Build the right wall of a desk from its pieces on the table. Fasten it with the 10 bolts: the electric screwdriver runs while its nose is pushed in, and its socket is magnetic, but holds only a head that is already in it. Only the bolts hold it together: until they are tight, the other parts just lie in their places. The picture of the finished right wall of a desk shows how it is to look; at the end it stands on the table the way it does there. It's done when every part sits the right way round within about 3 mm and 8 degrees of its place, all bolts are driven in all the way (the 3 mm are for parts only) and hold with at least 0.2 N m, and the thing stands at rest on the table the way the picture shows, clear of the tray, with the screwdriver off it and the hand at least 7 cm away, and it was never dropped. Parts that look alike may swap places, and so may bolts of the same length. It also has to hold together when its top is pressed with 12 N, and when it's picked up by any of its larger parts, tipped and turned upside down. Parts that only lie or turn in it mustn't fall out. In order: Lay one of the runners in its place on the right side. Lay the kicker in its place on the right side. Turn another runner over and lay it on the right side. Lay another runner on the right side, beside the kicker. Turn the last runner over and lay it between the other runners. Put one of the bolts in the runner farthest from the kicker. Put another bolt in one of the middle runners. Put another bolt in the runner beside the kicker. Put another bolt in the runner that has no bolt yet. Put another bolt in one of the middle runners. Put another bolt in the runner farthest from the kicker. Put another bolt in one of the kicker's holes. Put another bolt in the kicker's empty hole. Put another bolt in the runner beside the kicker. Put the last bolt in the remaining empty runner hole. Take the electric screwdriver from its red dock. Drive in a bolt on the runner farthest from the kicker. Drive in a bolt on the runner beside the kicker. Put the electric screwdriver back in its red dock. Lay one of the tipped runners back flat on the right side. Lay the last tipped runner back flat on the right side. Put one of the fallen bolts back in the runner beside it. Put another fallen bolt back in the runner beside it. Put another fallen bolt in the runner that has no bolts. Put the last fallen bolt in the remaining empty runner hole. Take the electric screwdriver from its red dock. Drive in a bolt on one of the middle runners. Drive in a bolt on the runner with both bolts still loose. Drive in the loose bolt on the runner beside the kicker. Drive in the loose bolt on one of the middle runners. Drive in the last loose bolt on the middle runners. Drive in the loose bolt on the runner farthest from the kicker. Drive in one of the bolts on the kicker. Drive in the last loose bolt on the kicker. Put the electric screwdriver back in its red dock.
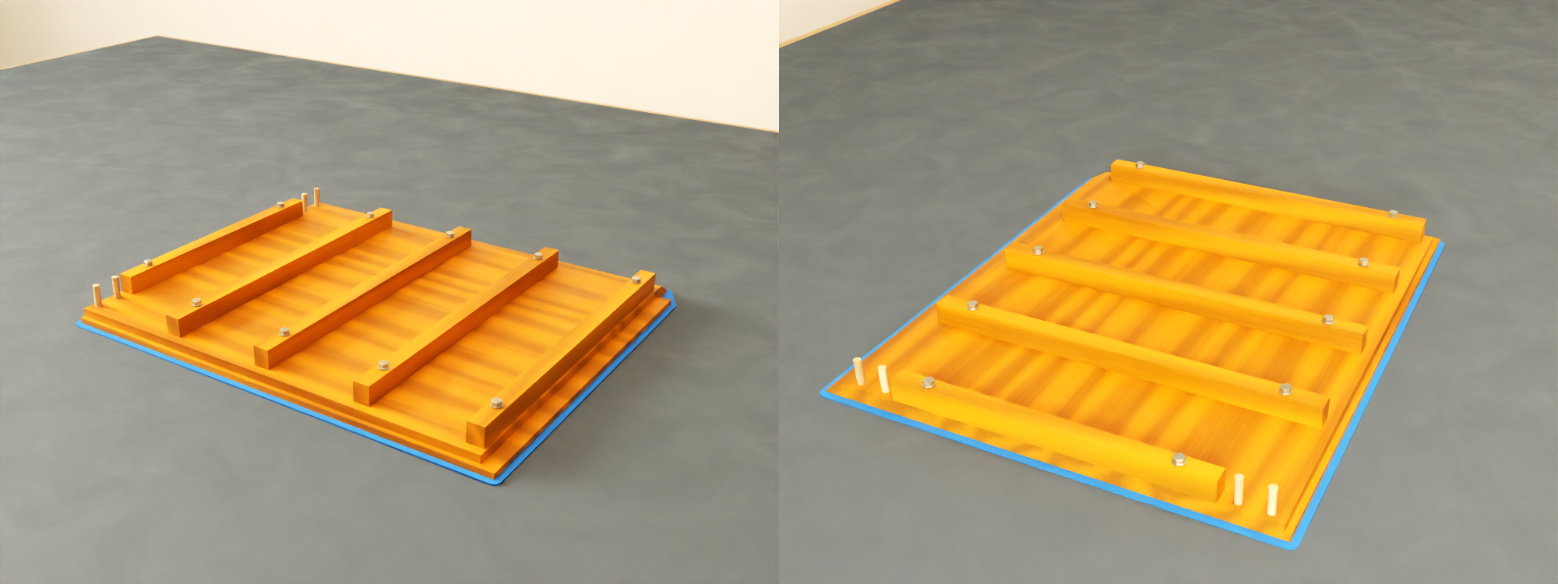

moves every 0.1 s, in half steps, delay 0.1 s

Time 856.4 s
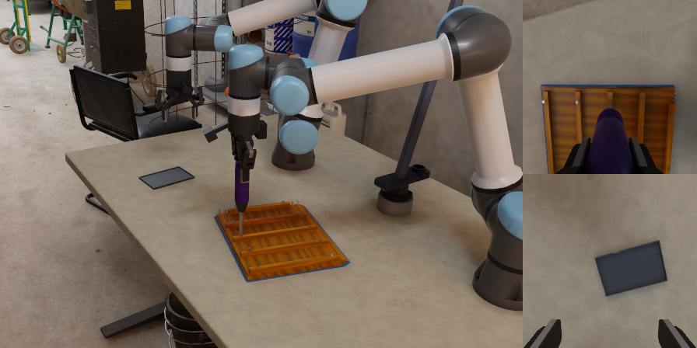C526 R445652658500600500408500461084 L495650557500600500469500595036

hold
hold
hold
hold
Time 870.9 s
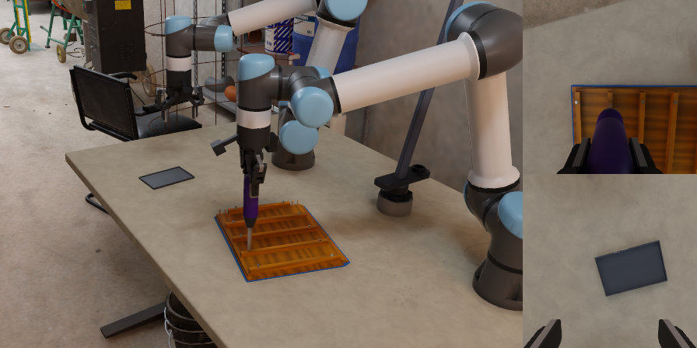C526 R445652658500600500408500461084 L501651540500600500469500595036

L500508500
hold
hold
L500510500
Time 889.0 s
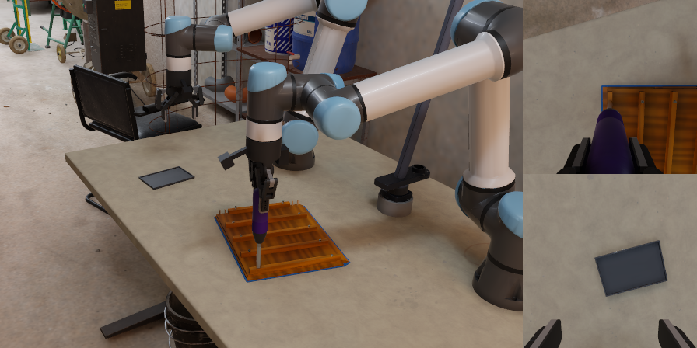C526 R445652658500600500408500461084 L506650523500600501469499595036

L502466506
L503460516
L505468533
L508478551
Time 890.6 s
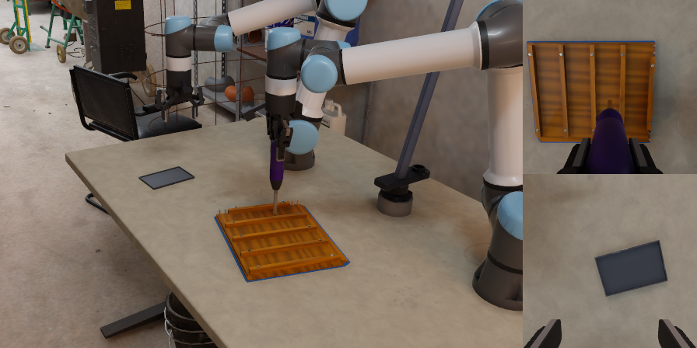C526 R445652658500600500408500461084 L517642578500600500469500595036

L513500584
L515498580
L514498573
L511498557
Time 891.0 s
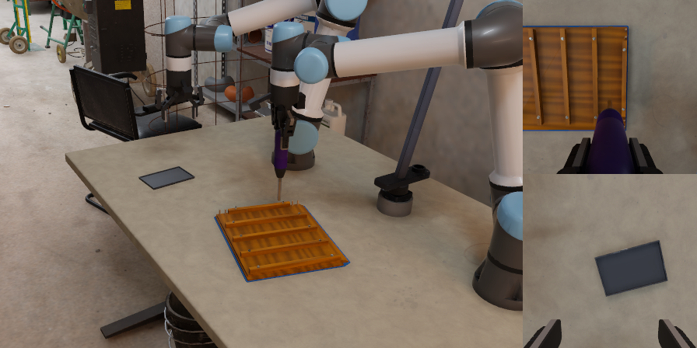C526 R445652658500600500408500461084 L521643596500600500469501595036

L509498540
L504498523
hold
hold
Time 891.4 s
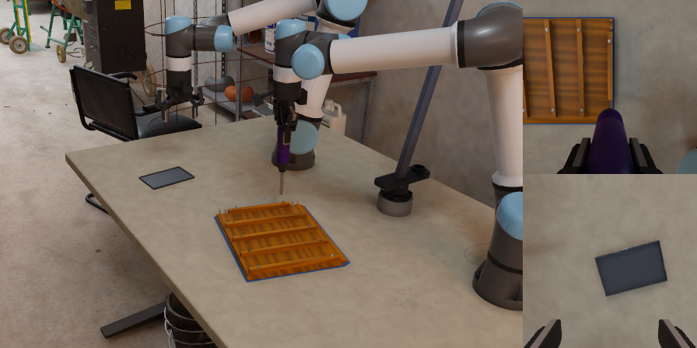C526 R445652658500600500408500461084 L522643604500600500469500595036

L500496500
hold
hold
L500498500
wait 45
L500500500
L503504500
L506510500
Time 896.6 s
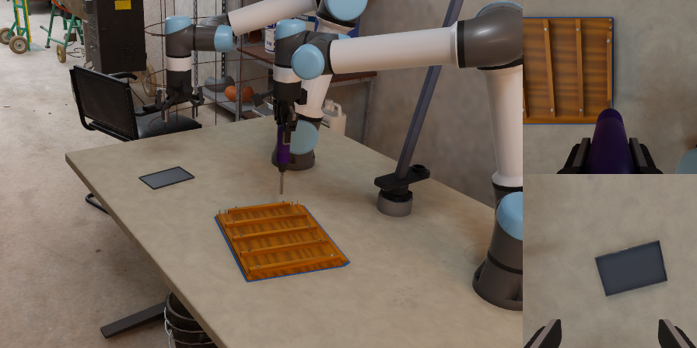C526 R445652658500600500408500461084 L522643604500600500469500595036

L507514499
L507514499
L506512500
L503508500
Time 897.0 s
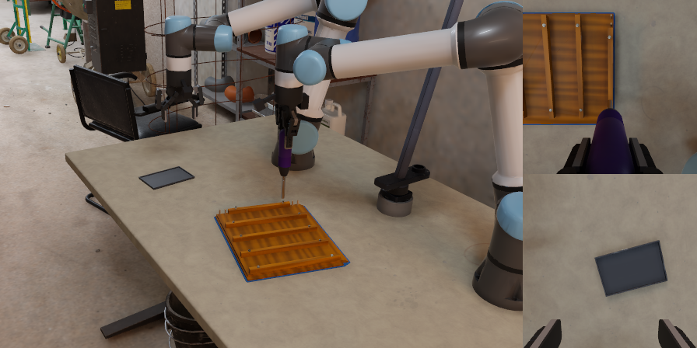C526 R445652658500600500408500461084 L524646604500600500469500595036

L500504500
hold
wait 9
L500500500
L500502500
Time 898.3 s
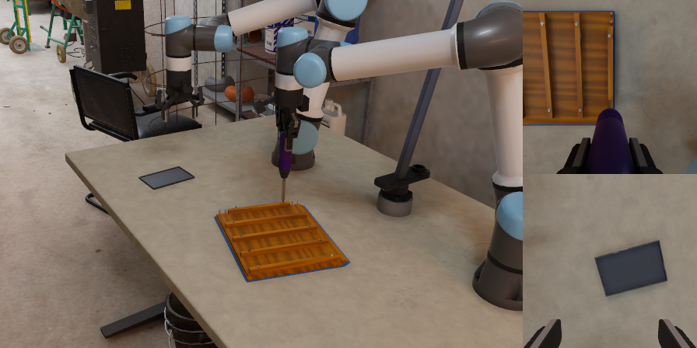C526 R445652658500600500408500461084 L524647604500600500469500595036

L500502500
hold
hold
hold
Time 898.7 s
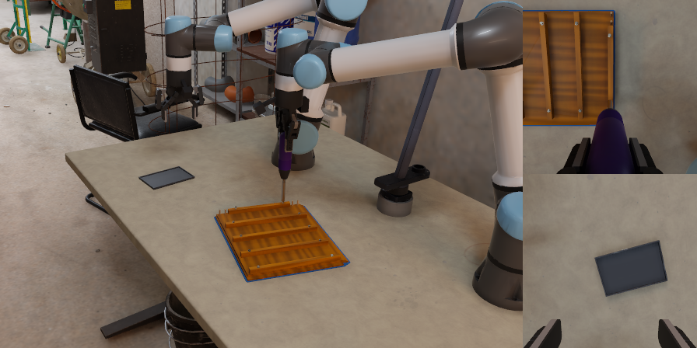C526 R445652658500600500408500461084 L524648604500600500469500595036

hold
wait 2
L500498500500496500500
L500500500500482500500
L500500500500470500500
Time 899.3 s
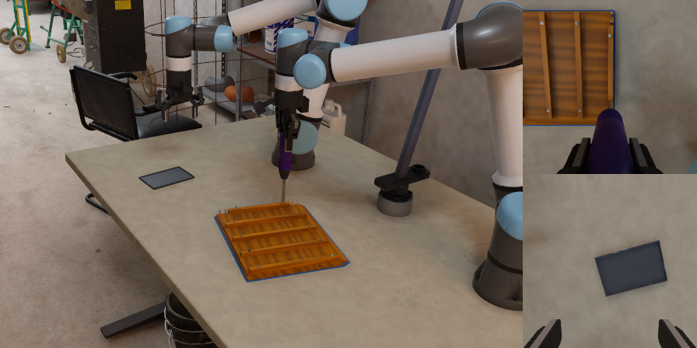C526 R445652658500600500408500461084 L524648604500600500468500595036

L500500500500466500500
L500500500500466500500
L500500500500464500500
L500500500500464500500
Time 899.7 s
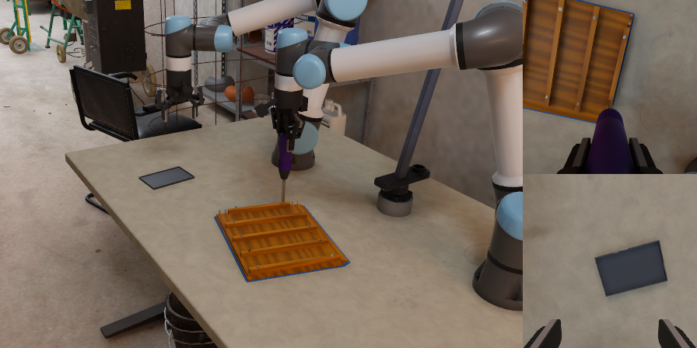C526 R445652658500600500408500461084 L524648604500600500446500584036

L500500500500466500500
L500500500501466501500
L500500500501464501500
L500498500501464501500
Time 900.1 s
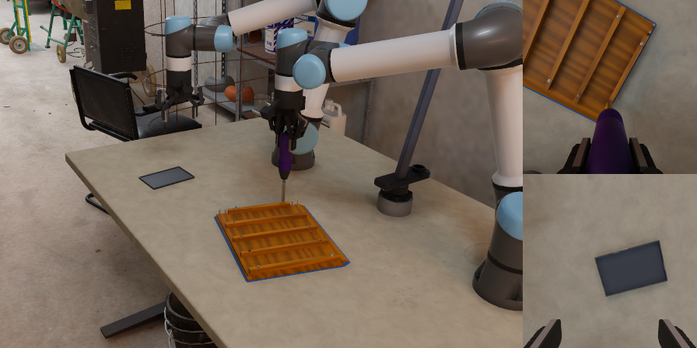C526 R445652658500600500408500461084 L524648604501600500426500567036

L500500500501466501500
L499500501501466501500
L499500501500466500500
L499502501501464501500
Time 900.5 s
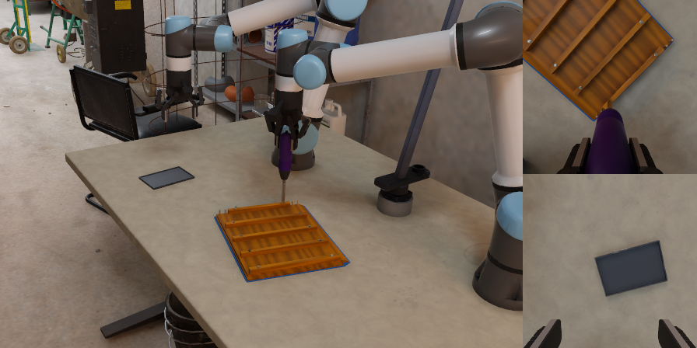C526 R445652658500600500408500461084 L524648604501600500411501545036

L501502501501464501500
L500500500501466501500
L500500500501466501500
L500502500501464501500
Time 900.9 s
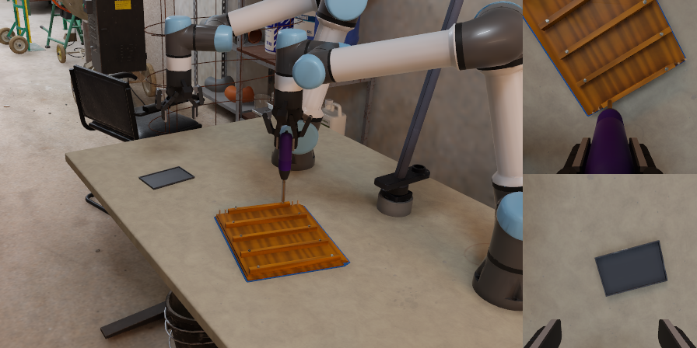C526 R445652658500600500408500461084 L524648604501600500402501520036

L499502501501464501500
L499500501501466501500
L499500501500466503500
L500502500500466503500
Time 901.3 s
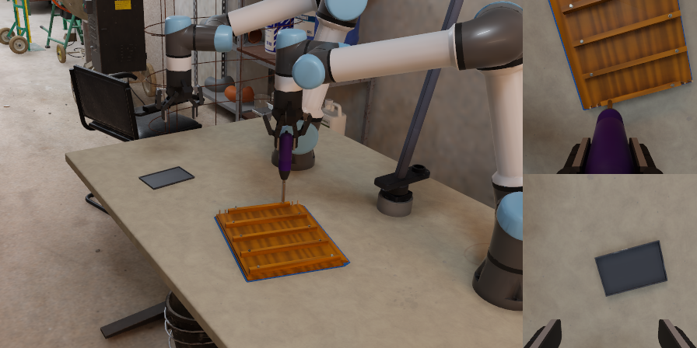C526 R445652658500600500408500461084 L524649604501600500400501493036

L500502500501466501500
L500500500501464501500
L499500501500464503500
L499502501500470503500
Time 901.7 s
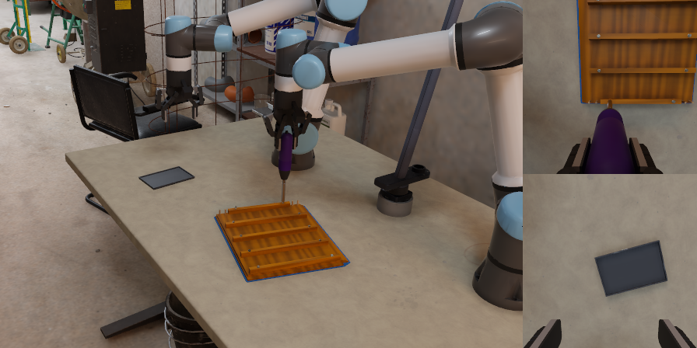C526 R445652658500600500408500461084 L524649604501600500406501466036

L499502501501484501500
hold
hold
L500502500
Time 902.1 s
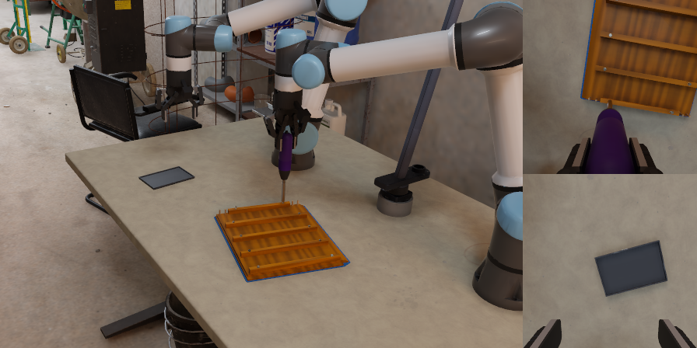C526 R445652658500600500408500461084 L524649604501600499412501453036

hold
hold
hold
hold
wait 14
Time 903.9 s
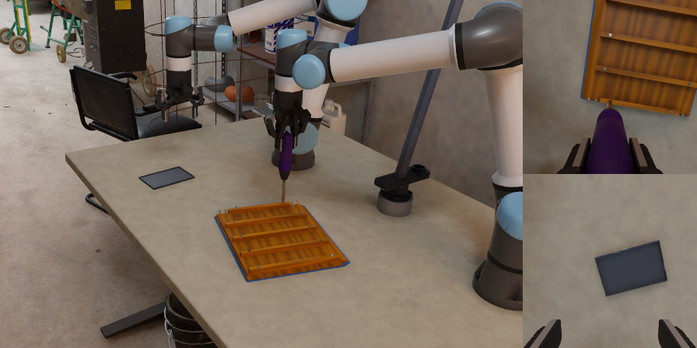C526 R445652658500600500408500461084 L524649604501600500411501454036

hold
hold
hold
hold
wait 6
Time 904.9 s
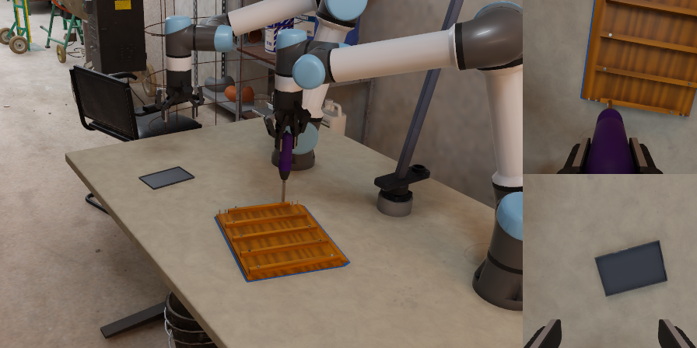C526 R445652658500600500408500461084 L524649604501600500411501454036

hold
hold
hold
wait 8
L499500501501532501500
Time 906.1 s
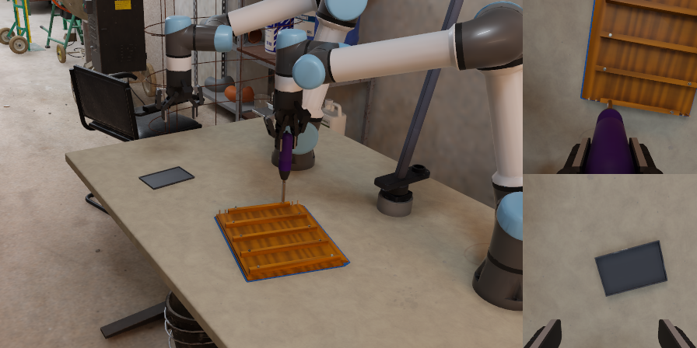C526 R445652658500600500408500461084 L524649604501600500411501454036

L499500501501578501500
L500500500501604501500
L500500500501610501500
L499500501501610501500
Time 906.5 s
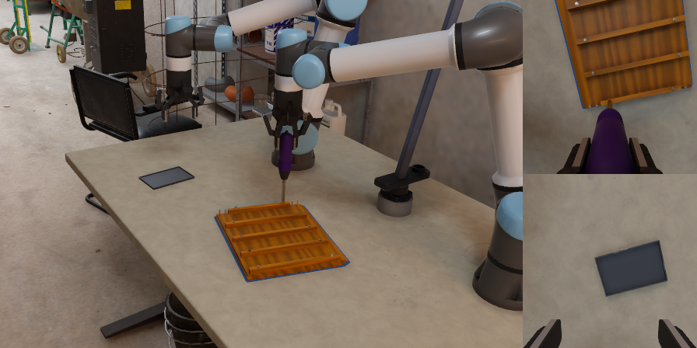C526 R445652658500600500408500461084 L524649604501600499400501500036

L499500501501610501500
L500500500501612501500
L500502500501612501500
L500502500500610500500
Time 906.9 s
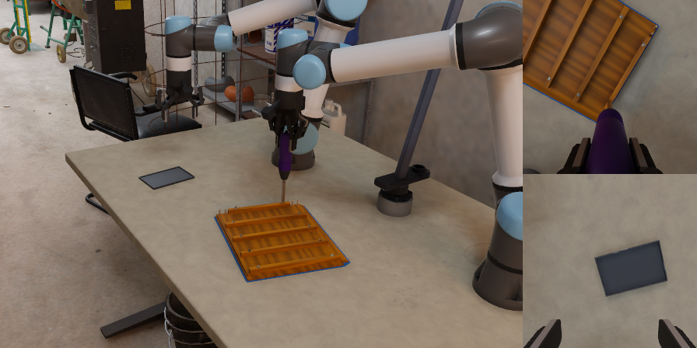C526 R445652658500600500408500461084 L524649604500600500433500575036

L499500501500610500500
L500502500500610500500
L500502500500610500500
L500502500500610500500
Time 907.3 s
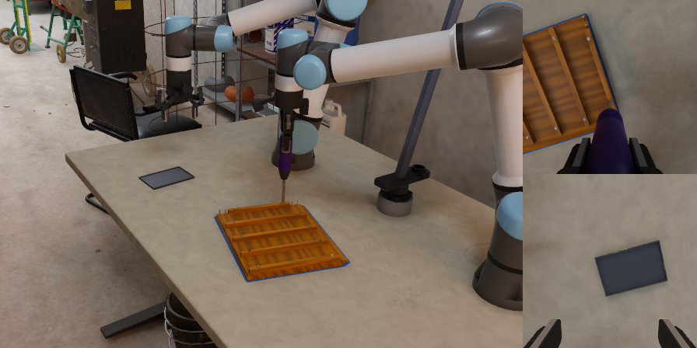C526 R445652658500600500408500461084 L524649604500600500511500599036

L500502500500610500500
L500502500500610500500
L499502499500608500500
L499502499499610501500
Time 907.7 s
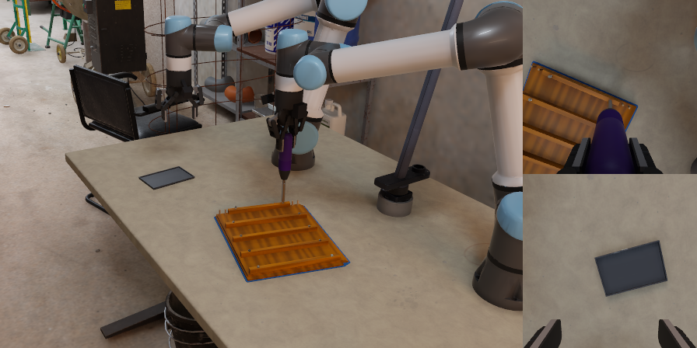C526 R445652658500600500408500461084 L524649604500600501581499558036

L500502500499610501500
L500502500499610501500
L499502499499610501500
L499502499499576501500
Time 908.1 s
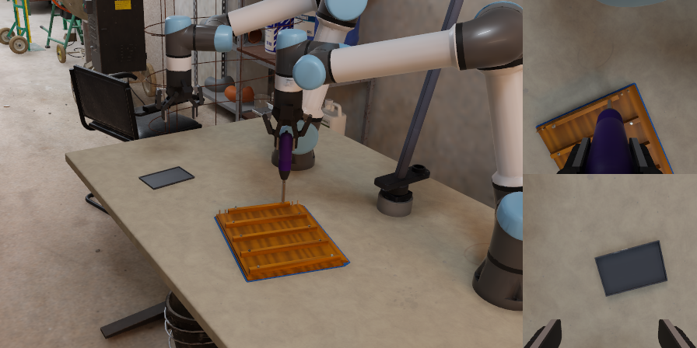C526 R445652658500600500408500461084 L524649604501600501598499478036

L499502499499532501500
hold
hold
hold
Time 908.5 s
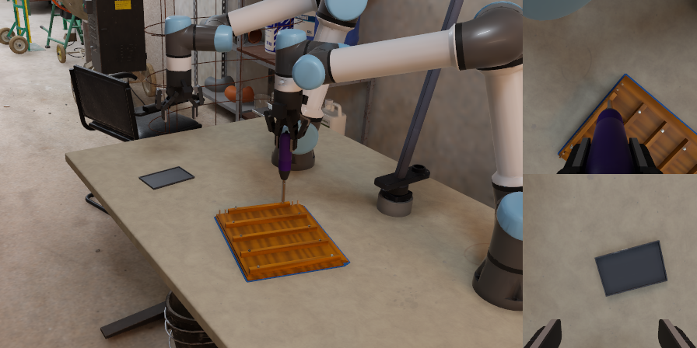C526 R445652658500600500408500461084 L524649604502600501584499446036

hold
hold
hold
hold
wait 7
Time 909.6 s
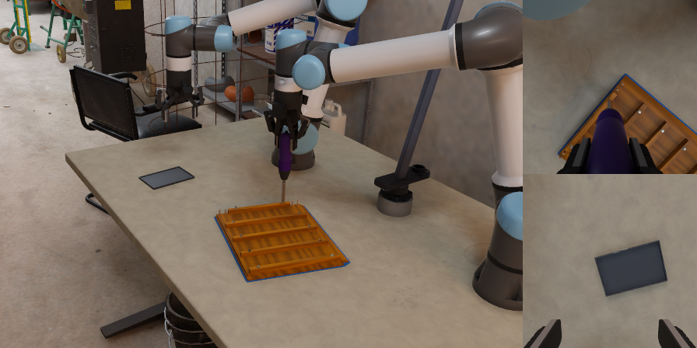C526 R445652658500600500408500461084 L524649604502600501584499446036

hold
hold
hold
hold
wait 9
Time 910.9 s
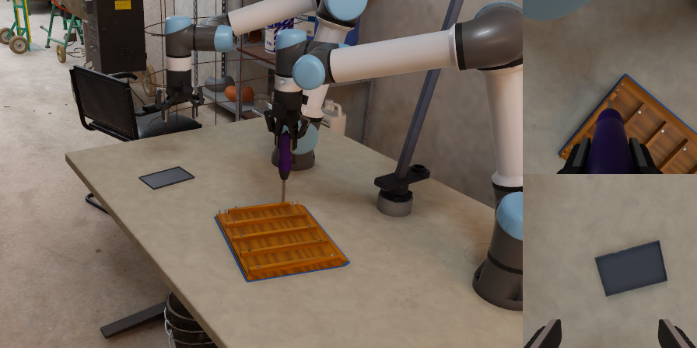C526 R445652658500600500408500461084 L524649604502600501584499446036

hold
hold
hold
hold
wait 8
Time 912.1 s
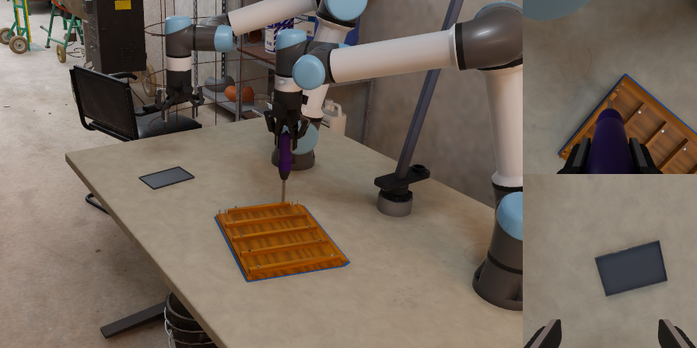C526 R445652658500600500408500461084 L524649604501600501584499446036

hold
hold
hold
hold
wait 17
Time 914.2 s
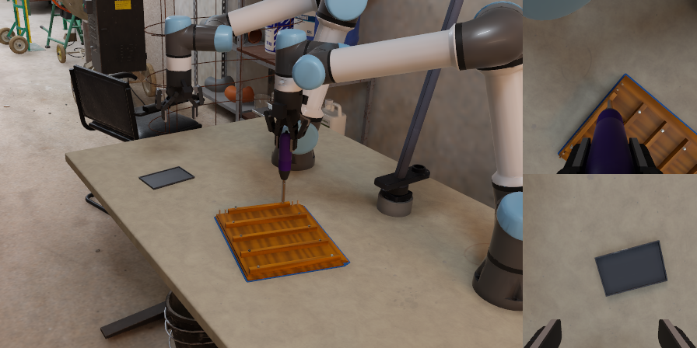C526 R445652658500600500408500461084 L524649604501600501584499446036

hold
hold
hold
hold
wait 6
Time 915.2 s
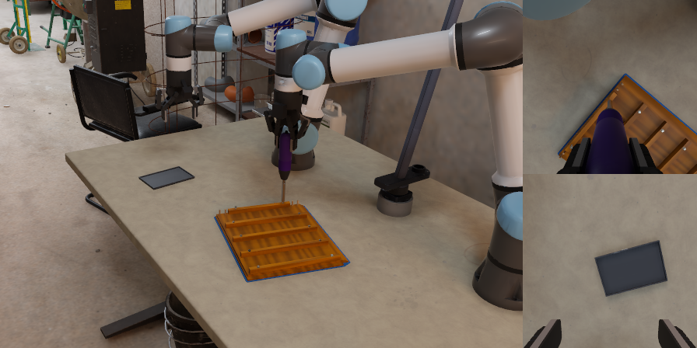C526 R445652658500600500408500461084 L524649604501600501584499446036

hold
hold
hold
hold
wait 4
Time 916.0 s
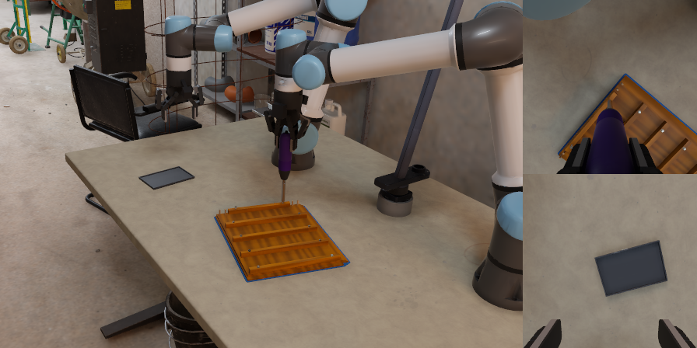C526 R445652658500600500408500461084 L524649604501600501584499446036

hold
hold
hold
hold
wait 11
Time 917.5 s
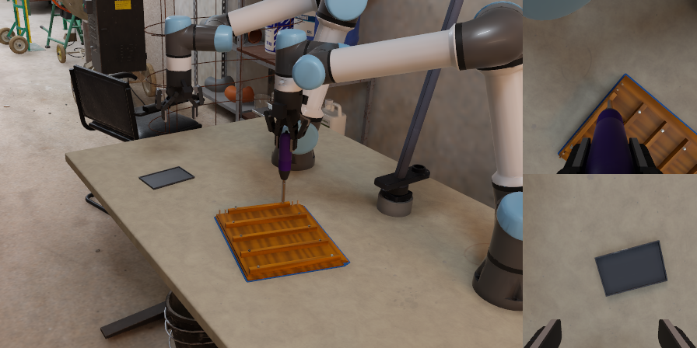C526 R445652658500600500408500461084 L524649604501600501584499446036

L500502500
hold
L503500500
hold
L501502501
L501502501
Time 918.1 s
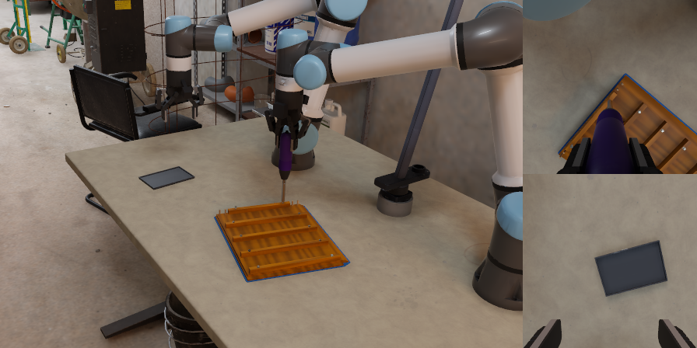C526 R445652658500600500408500461084 L524649604501600501584500446036

hold
hold
L500502500500500500500
hold
hold
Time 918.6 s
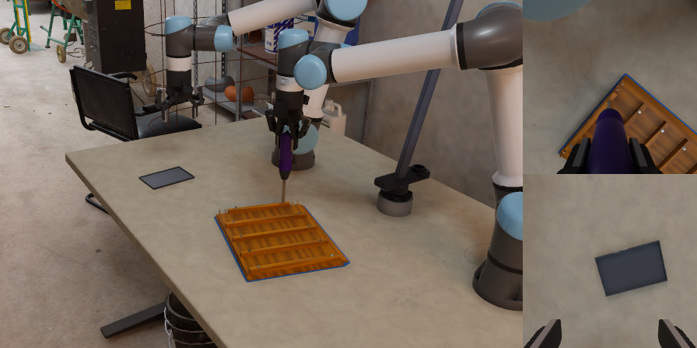C526 R445652658500600500408500461084 L524649604500600500584500446036

hold
hold
hold
hold
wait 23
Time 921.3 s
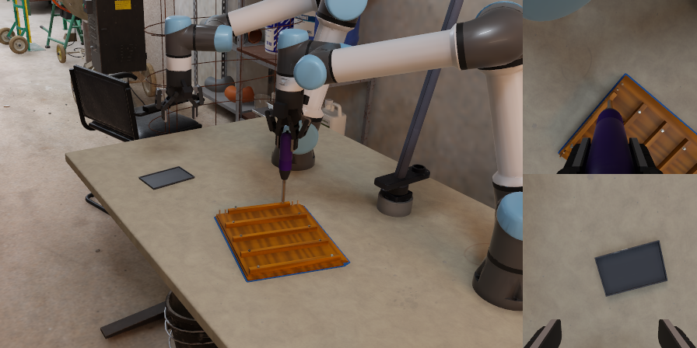C526 R445652658500600500408500461084 L524649604500600500584500447036

hold
hold
hold
hold
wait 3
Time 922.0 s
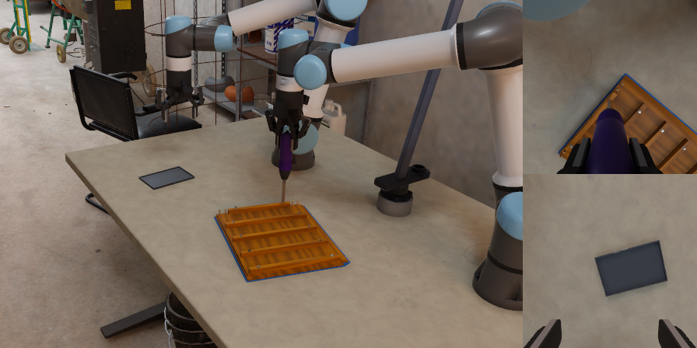C526 R445652658500600500408500461084 L524649604500600500584500447036

hold
hold
hold
hold
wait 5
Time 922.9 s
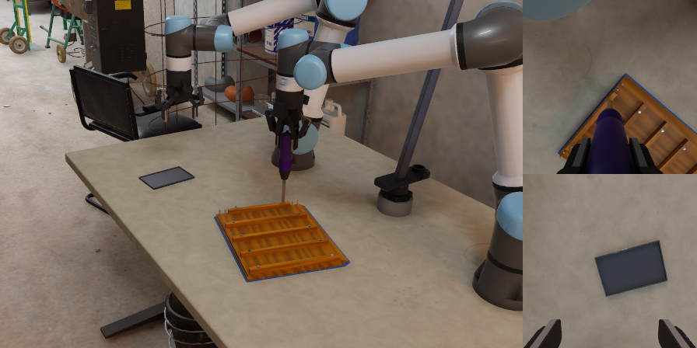C526 R445652658500600500408500461084 L524649604500600500584500447036

L500500500
L500498500
L500496500
hold
L500494500
L500492500
L500490500
L499488501
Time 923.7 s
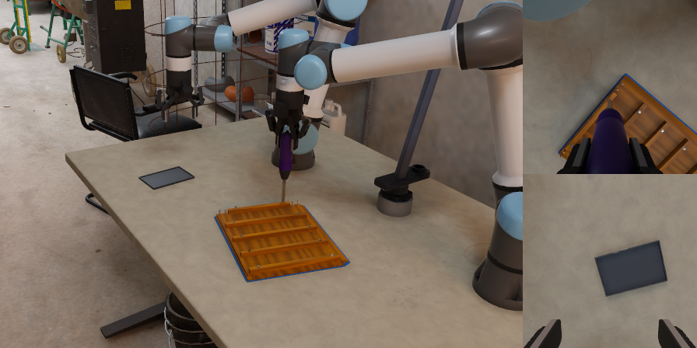C526 R445652658500600500408500461084 L524648604500600500585500447036

hold
L501490501
L501492501
hold
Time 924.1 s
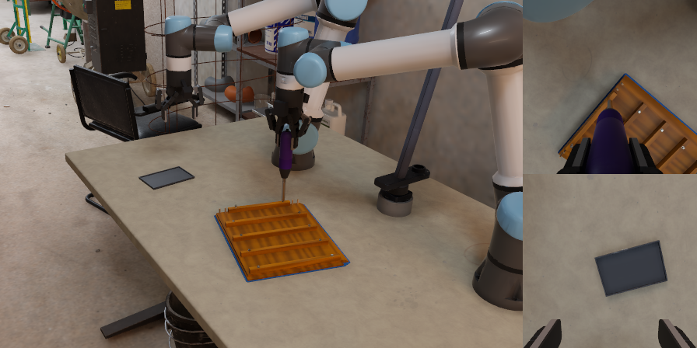C526 R445652658500600500408500461084 L524647604500600500585500447036

hold
L500496500
hold
hold
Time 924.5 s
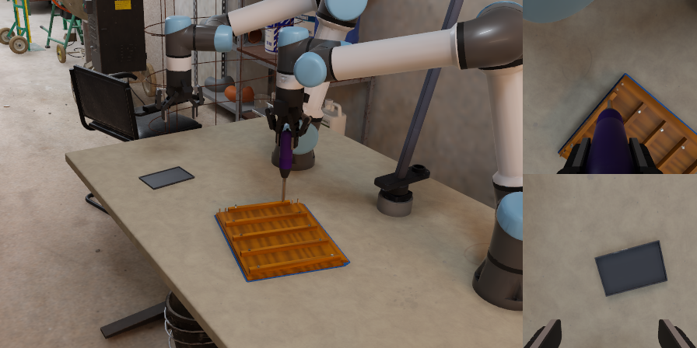C526 R445652658500600500408500461084 L524647604500600500585500447036

hold
hold
hold
hold
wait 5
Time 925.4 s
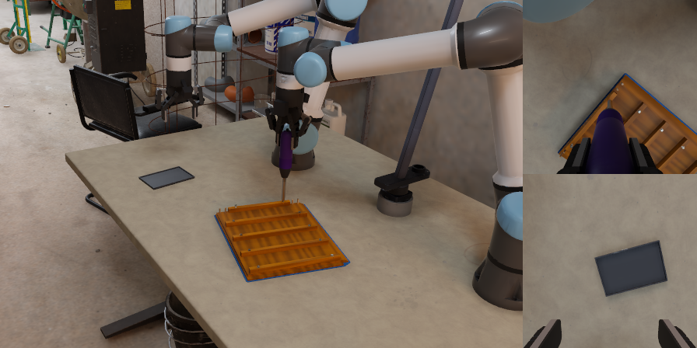C526 R445652658500600500408500461084 L524647604500600500585500447036

hold
hold
hold
hold
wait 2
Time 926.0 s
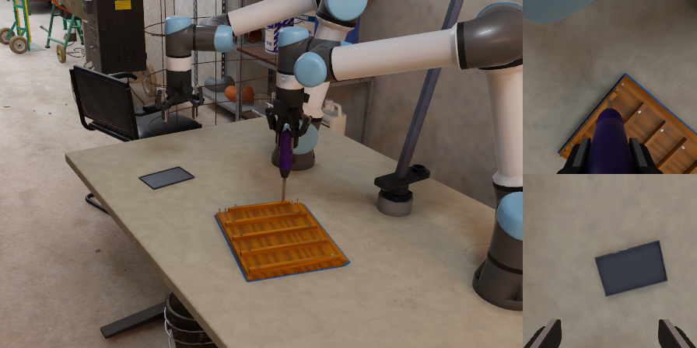C526 R445652658500600500408500461084 L524647604500600500585500447036

hold
hold
hold
hold
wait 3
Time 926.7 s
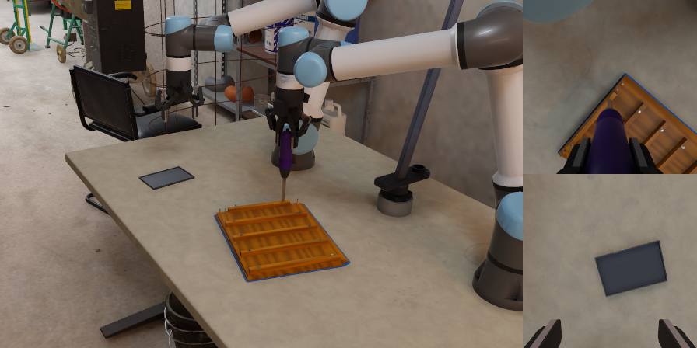C526 R445652658500600500408500461084 L524647604500600500585500447036

hold
hold
hold
hold
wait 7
